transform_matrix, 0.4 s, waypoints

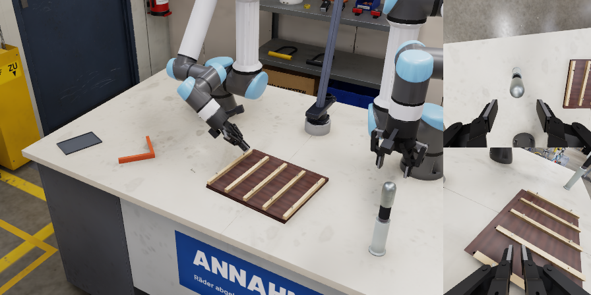R 367 -125 88, -12 74 -66, 91 35 23, 12. L 540 417 293, 0 -1 -100, -10 -99 1, 63. Camera 1658 631 1026, -71 -46 -54, -54 84 -2
right matrix: -0.404 0.907 -0.117 0.367 0.575 0.352 0.738 -0.125 0.711 0.231 -0.664 0.088; gripper: 0.012
left matrix: 0.995 -0.102 -0.003 0.540 -0.102 -0.995 -0.008 0.417 -0.002 0.008 -1.000 0.293; gripper: 0.063

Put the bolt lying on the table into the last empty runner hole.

right matrix: -0.747 0.633 -0.204 0.390 0.388 0.663 0.640 -0.149 0.540 0.399 -0.741 0.093
left matrix: 0.995 -0.102 -0.006 0.540 -0.102 -0.995 -0.005 0.417 -0.005 0.005 -1.000 0.293
